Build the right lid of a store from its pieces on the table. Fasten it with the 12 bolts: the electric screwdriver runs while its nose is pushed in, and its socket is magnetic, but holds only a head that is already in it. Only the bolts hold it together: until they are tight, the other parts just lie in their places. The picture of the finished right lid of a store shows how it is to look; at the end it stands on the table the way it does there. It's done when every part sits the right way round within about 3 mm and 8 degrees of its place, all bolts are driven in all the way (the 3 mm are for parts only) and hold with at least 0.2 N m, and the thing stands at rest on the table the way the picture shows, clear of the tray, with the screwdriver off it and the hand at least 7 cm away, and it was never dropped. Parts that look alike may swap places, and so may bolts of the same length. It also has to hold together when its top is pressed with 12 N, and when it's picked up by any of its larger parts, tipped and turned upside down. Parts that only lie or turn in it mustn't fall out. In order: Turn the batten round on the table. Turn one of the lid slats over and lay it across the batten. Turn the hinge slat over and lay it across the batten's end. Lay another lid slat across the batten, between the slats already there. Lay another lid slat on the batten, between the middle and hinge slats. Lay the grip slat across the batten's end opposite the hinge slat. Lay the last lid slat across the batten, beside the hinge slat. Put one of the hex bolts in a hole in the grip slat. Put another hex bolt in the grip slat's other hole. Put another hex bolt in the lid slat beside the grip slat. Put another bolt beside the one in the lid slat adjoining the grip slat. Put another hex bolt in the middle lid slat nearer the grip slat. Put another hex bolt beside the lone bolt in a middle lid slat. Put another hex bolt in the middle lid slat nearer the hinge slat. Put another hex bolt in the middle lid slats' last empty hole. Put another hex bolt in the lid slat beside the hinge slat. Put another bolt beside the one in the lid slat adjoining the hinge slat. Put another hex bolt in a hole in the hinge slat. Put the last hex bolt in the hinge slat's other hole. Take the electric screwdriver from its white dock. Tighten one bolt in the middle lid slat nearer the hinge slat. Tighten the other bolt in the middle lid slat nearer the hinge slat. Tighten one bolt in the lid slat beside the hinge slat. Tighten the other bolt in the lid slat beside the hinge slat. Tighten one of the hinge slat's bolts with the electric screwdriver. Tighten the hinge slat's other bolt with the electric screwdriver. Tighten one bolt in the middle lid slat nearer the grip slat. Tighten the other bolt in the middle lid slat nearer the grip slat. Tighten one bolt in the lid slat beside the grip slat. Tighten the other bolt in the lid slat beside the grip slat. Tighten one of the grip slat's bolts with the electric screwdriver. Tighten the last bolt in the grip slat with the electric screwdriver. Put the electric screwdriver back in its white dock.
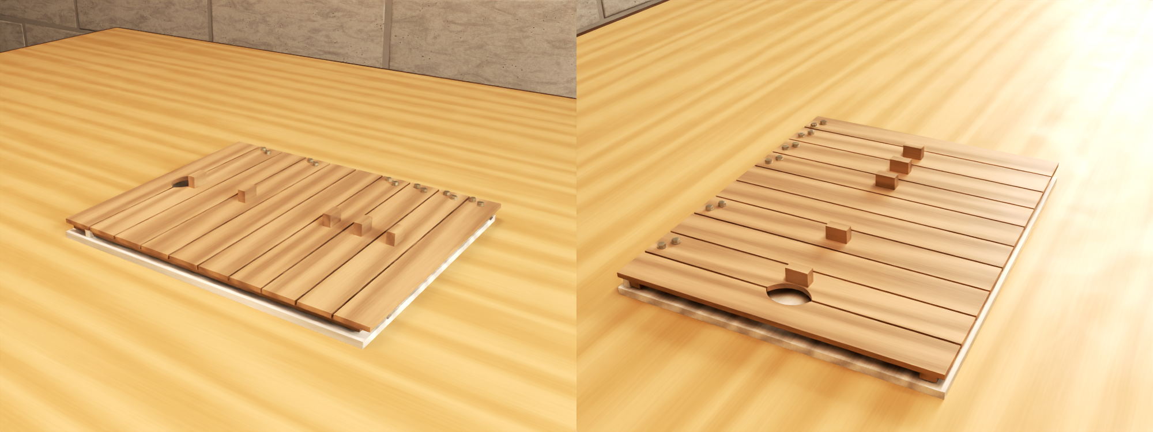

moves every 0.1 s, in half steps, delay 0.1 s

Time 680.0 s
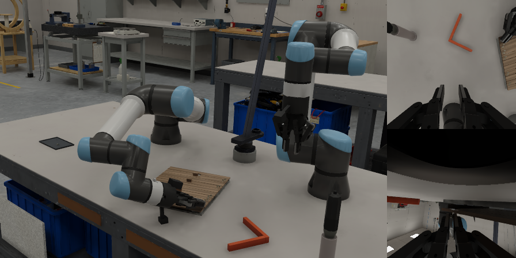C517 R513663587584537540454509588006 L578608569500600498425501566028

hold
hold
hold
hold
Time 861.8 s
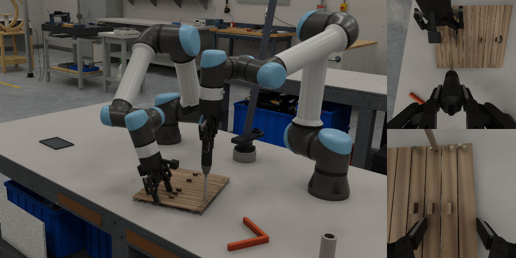C517 R482668605534594493462506408085 L518619599498600500538501592035

L503500503
L499502504
hold
L496500499
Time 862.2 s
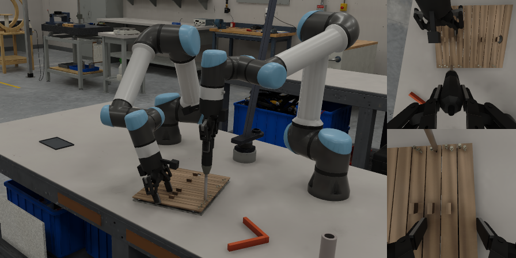C517 R482668605534594493462506408085 L518619600498600499538502592035

L498500499
L501502498
L502504499500500500500
L502506501
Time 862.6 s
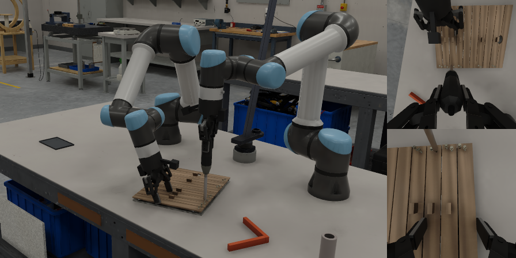C517 R482668605534594493462506408085 L518619599498600499538501592035

L502508501
L500508500
L500510500
hold
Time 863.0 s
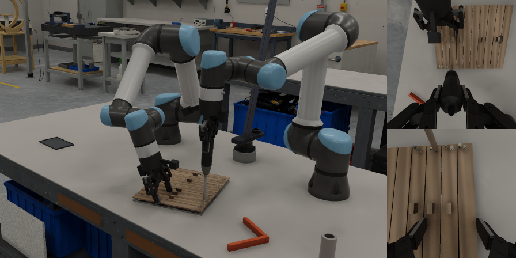C517 R482668605534594493462506408085 L518620599498600500538501592035

L502506501
hold
L502508501
hold
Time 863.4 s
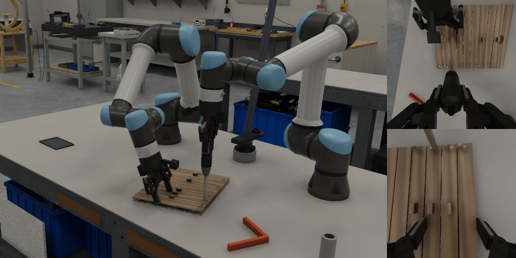C517 R482668605534594493462506408085 L518620599498600499538501592035

hold
L500506500
hold
L500508500
